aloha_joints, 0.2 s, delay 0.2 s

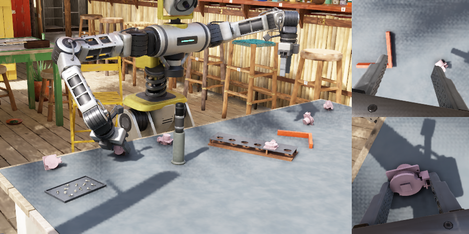R joints 83 94 -120 88 -49 82 -135, 218 -432 28, -26 65 -71, 93 37 0, 53. L joints 114 56 -102 106 -75 94 68, 419 251 245, 0 0 -100, -31 95 0, 64. Torso joints 362. Base. Camera 1397 -1352 589, -67 68 -29, 70 71 2
[1.990, 0.973, -1.772, 1.852, -1.302, 1.648, 1.181, 0.58, 1.456, 1.645, -2.091, 1.537, -0.861, 1.424, -2.350, 0.48, 0.362, 0.000, 0.000, 0.000]

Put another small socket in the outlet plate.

[1.990, 0.974, -1.772, 1.853, -1.302, 1.648, 1.181, 0.58, 1.472, 1.681, -2.050, 1.582, -0.888, 1.457, -2.315, 0.39, 0.362, 0.000, 0.000, 0.000]
